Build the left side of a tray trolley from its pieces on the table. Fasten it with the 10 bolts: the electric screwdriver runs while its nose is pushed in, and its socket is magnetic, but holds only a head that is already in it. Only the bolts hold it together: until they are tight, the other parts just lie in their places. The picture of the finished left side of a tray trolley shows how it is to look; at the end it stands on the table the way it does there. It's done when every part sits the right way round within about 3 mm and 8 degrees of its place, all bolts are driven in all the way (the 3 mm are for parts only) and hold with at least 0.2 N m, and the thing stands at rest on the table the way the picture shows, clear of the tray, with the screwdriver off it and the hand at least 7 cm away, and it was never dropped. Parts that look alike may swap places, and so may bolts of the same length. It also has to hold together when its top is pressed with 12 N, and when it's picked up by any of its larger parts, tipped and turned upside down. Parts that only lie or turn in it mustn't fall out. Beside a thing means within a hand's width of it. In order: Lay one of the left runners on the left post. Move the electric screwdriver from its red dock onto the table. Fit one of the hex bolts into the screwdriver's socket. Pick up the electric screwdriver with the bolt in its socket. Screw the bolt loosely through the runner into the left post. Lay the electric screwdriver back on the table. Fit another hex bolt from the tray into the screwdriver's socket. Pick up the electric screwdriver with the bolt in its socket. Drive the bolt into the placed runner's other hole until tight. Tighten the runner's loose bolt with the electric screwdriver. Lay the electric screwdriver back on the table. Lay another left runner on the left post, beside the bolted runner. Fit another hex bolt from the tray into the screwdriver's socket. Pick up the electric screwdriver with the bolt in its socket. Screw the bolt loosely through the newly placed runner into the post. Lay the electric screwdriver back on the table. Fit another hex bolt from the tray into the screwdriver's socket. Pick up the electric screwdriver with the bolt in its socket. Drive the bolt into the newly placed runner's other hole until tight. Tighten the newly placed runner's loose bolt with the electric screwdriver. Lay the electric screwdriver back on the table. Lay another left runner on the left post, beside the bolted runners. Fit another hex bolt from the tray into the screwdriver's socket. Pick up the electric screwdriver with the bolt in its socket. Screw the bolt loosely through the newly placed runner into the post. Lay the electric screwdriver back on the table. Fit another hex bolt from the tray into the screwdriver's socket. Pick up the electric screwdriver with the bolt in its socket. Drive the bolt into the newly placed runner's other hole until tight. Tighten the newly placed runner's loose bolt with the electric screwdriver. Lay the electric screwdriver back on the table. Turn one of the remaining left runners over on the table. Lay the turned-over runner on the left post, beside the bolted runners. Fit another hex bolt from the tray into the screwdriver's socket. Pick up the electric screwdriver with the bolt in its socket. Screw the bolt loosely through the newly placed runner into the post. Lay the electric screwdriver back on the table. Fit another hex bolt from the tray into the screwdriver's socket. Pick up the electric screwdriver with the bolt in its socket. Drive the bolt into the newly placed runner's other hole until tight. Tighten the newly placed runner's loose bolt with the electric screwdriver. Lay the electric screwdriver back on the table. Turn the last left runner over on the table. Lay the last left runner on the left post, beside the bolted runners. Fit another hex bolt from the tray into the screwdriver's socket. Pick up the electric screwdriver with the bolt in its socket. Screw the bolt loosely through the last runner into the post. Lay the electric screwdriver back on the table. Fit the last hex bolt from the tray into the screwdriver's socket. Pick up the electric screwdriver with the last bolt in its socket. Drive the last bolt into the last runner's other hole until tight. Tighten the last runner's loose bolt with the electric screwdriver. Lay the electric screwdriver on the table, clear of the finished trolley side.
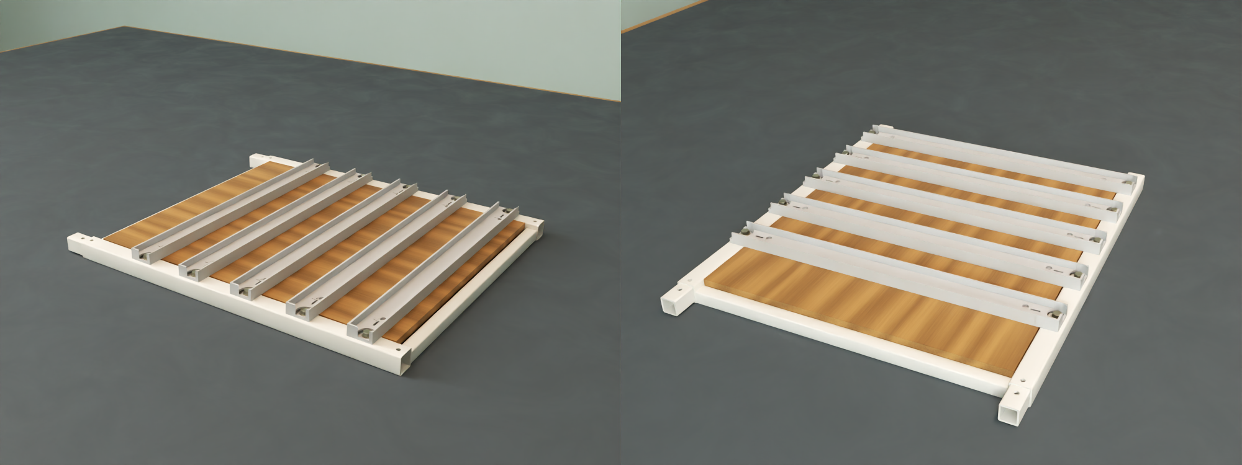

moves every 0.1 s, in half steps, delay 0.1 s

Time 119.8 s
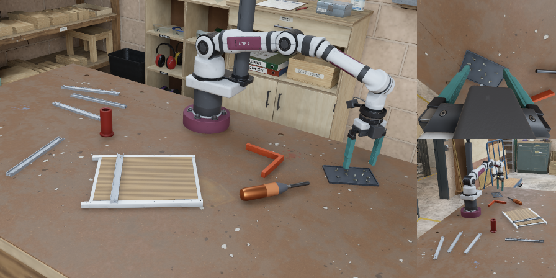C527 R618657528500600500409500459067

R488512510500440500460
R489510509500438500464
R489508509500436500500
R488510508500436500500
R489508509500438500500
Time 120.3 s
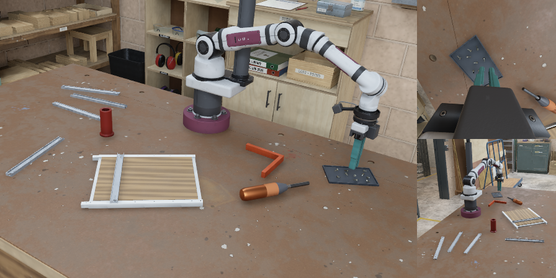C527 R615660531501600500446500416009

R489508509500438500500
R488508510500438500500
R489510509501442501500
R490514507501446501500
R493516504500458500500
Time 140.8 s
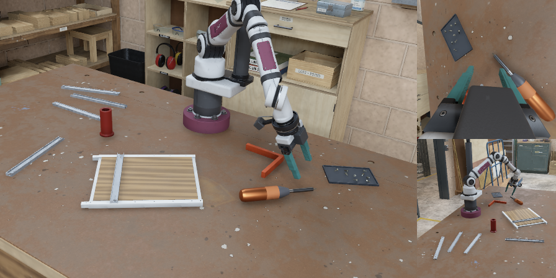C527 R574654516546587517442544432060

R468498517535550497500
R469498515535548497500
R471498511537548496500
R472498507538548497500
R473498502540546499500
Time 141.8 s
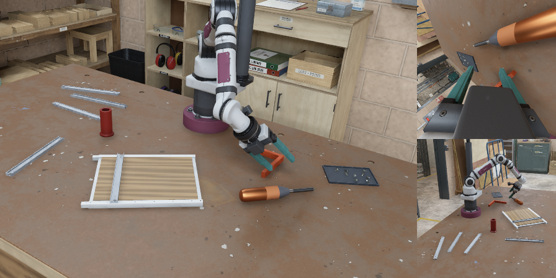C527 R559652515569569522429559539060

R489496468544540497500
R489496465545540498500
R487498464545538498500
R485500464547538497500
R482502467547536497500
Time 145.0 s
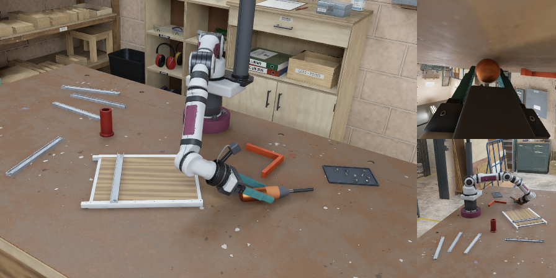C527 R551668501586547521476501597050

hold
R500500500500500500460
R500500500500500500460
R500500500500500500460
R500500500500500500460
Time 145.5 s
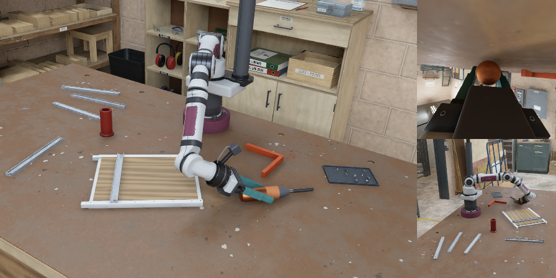C527 R551668501586547521476501597037

R500500500500500500490
R500500500500500500490
R500500500500500500490
hold
hold
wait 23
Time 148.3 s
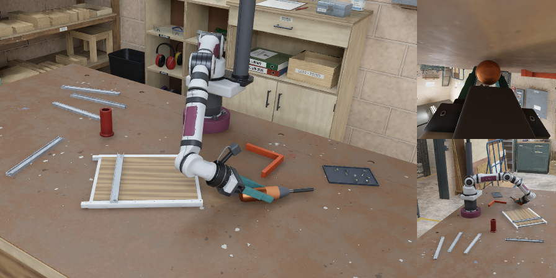C527 R551668501586547521476501597037

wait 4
R500494500
R500486500
R499468499500502500500
R499446499500502503500
R497428497499504507500
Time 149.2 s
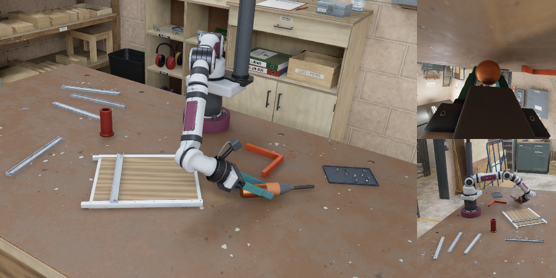C527 R551662501585549520477501597037

R496414499499506510500
R490406499499508513500
R486402498501510514500
R480404498501512517500
R472406498501512520500
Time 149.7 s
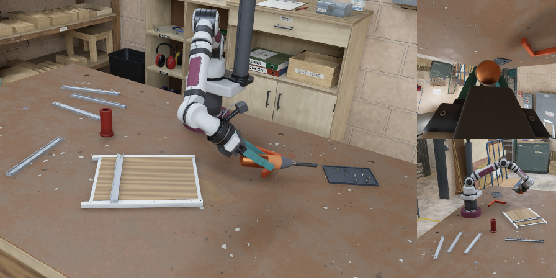C527 R547638500579560511486499599037

R456414500501514523500
R438424502502518527500
R421440506504522531500
R408460510504524534500
R399480515504526537500
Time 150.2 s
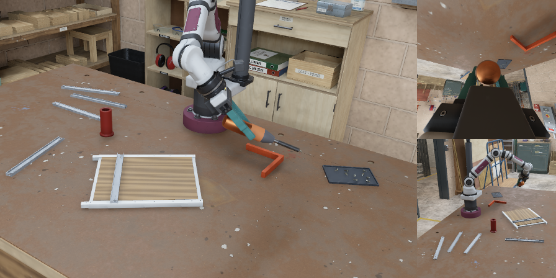C527 R529621502561579500505497600037

R395492519507526539500
R393500524508526538500
R393502526510526536500
R392500531511526538500
R394500535514528538500
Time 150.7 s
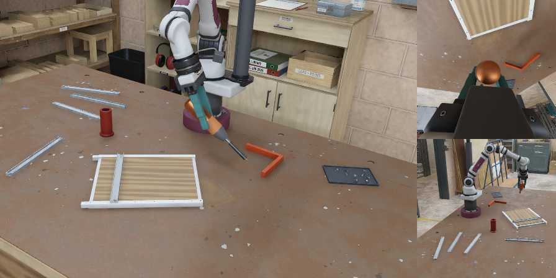C527 R501621508529595495531496595037

R398500539515528536500
R400500543515526536500
R400498546517526535500
R403498549518526533500
R403498554520526535500
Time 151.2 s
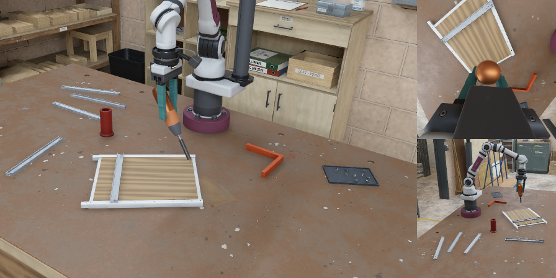C527 R474621520498600506554496584037

R403498557521526533500
R405498561521526530500
R407498564521524528500
R416504561521522525500
R427514555518520522500
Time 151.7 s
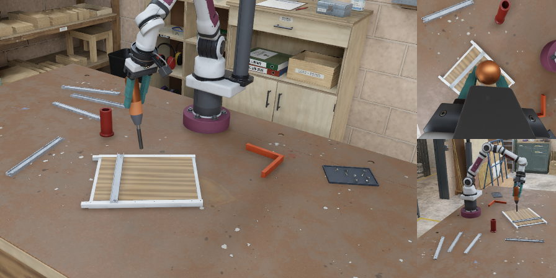C527 R450622537476593528572498569037

R445522544513514518500
R467528527509508511500
R483528512506504505500
R494518503
R500510500
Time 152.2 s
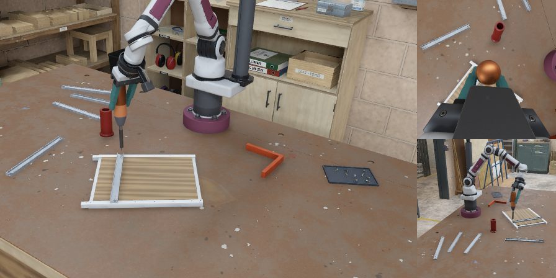C527 R442628544470588536577500563037

hold
hold
hold
hold
hold
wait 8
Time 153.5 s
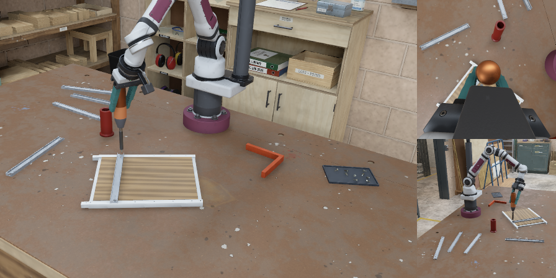C527 R442629544470588536577500563037

hold
hold
hold
R500500500
R501504499
R501506499
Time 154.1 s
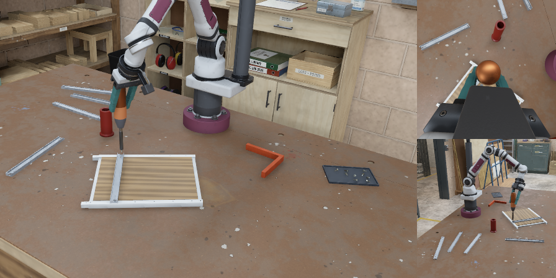C527 R442630543470588536577500563037

R501506499
R500506500
R500504500
R500502500
R500502500
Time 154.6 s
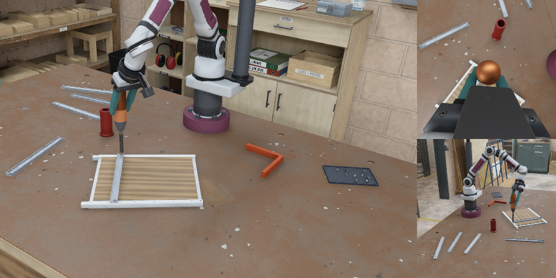C527 R442631543470588536577500563037

hold
R499500499
R499500499
R500500500
R500500500
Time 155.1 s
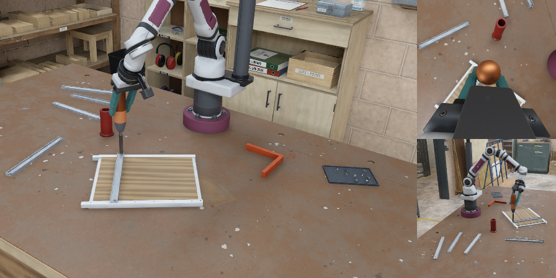C527 R442632543470588536577500563037

R501500499
R501500499
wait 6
R500498500
R499500501
R499502504
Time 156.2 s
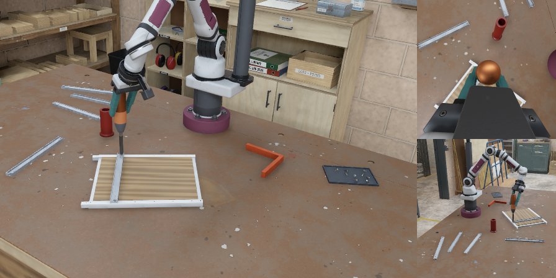C527 R442633543470588536577500563037

R499502501
hold
R499500499
R497502497
R500502497
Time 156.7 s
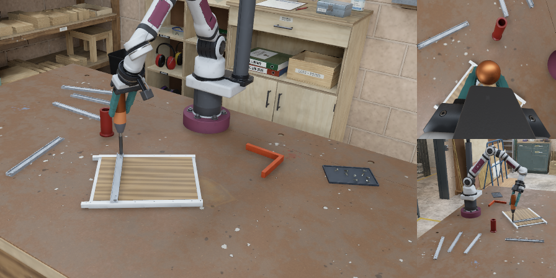C527 R441633543470588537577500563037

R503500497
R504500498
R503502500
R503502503
hold
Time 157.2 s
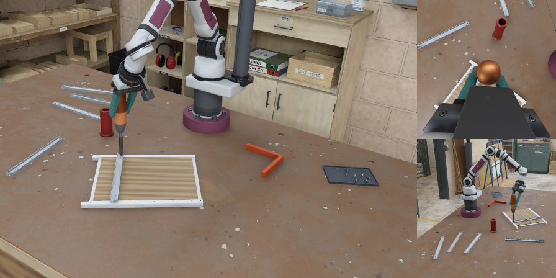C527 R442633543470588536577501563037

hold
R499502504
hold
R497500503
R497500500
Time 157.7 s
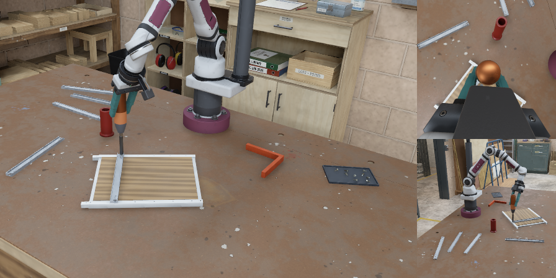C527 R442633544470589536577500563037

R496500499
hold
R496500499
hold
hold
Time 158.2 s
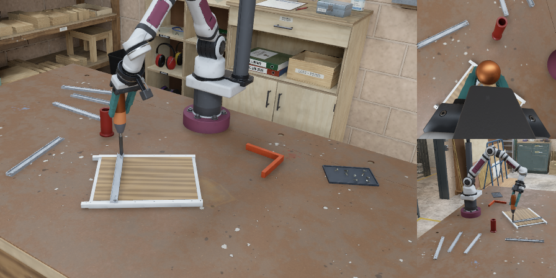C527 R441633543472589536578499563037

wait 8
R500504500
R503510500
R503510500
hold
hold
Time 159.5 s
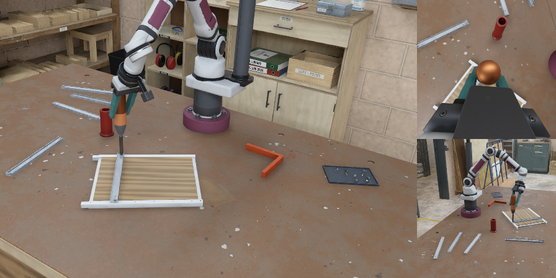C527 R442634543470588536577500563037

hold
hold
hold
hold
hold
